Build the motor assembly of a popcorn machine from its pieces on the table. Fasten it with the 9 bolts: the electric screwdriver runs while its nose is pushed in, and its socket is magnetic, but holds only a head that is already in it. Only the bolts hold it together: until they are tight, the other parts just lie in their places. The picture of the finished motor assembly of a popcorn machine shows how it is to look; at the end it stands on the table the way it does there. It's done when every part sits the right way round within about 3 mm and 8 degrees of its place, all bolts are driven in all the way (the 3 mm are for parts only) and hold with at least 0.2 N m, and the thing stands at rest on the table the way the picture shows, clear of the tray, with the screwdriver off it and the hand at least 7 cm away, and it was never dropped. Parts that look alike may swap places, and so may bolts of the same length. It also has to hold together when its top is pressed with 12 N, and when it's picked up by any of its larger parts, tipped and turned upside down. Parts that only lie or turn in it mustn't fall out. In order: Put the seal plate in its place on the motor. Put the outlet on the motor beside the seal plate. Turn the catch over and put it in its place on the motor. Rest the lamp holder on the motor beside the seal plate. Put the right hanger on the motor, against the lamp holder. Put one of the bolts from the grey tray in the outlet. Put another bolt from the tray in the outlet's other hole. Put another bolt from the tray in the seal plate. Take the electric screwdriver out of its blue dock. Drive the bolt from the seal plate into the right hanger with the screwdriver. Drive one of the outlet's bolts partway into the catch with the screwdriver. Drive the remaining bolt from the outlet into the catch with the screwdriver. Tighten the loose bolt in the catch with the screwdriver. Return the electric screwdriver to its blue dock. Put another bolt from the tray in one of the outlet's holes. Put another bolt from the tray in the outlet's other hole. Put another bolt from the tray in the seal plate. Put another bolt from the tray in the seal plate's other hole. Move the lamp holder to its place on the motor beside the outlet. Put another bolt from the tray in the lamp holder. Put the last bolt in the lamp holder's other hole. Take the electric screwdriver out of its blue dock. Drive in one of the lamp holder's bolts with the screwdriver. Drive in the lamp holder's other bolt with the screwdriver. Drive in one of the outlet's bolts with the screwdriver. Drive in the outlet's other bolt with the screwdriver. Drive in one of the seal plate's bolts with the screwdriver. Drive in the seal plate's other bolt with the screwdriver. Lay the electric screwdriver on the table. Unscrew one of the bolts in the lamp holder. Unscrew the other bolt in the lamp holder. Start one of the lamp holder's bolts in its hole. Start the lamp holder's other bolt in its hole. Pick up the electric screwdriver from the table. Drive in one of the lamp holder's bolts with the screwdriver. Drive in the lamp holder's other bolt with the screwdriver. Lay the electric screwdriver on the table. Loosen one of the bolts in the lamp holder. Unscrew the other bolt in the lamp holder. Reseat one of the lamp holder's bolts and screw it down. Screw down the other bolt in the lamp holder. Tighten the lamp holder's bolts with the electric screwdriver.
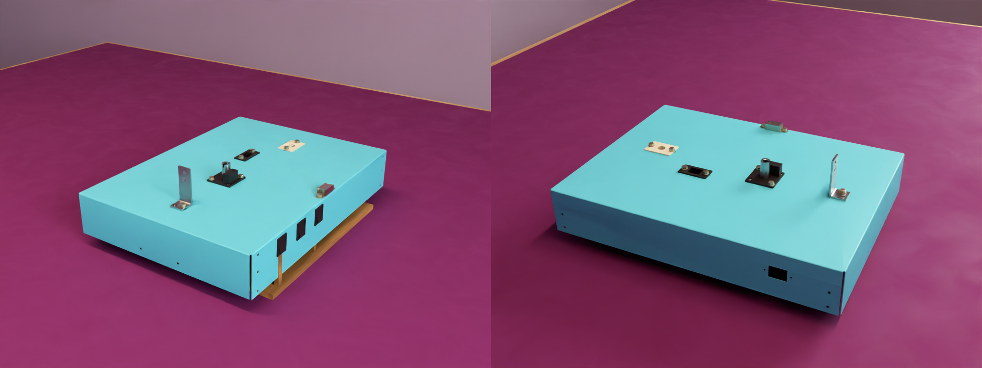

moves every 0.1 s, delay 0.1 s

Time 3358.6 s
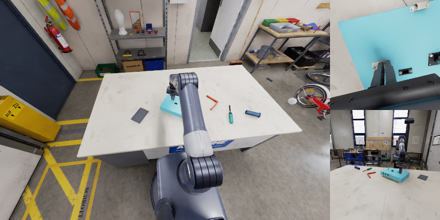C554 R513695423501600499591499458006e521588354 E494554

R500500499500555500500
R500500499500554500500
R501500499500555500500
R501500499500555500500
R500499499500555500500
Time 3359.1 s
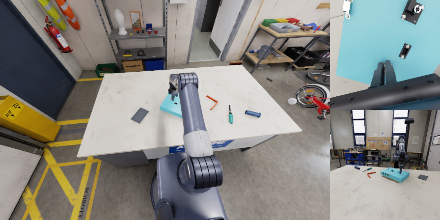C554 R513695423500600498510498401006e521589354 E494554

R500499499500555500500
R500499500500555500500
R500499500500554500500
R500499500501555500500
R500499500501554500500
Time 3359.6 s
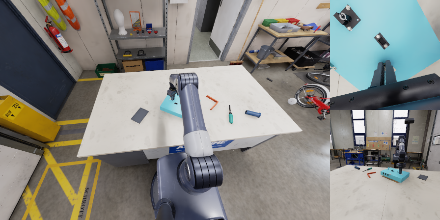C554 R513695423500600499413499450006e521588354 E494554

R500499500501555500500
R500499501500555500500
R500499501500554501500
R500498500501555500500
R500498500501554500500
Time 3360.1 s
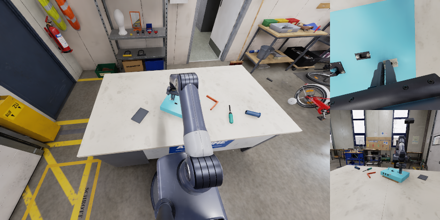C554 R513695423499600499409500541006e521589354 E494554

R500498500501555500500
R500498500501554500514
R500499499501536500505
R501499499500513500500
R501499499500503500500
